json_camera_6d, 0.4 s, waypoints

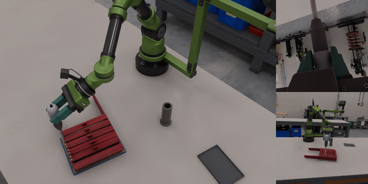R -274 74 879, -77 63 10, 46 65 -61, 38. Camera 910, 0 -68 -73
{"arm": {"position": [-0.274, 0.074, 0.879], "rotation": [0.448, 0.420, 0.789, 0.460, 0.649, -0.606], "gripper": 0.038}}

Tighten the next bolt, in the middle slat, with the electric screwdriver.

{"arm": {"position": [-0.273, 0.081, 0.878], "rotation": [0.447, 0.421, 0.789, 0.461, 0.648, -0.607], "gripper": 0.001}}
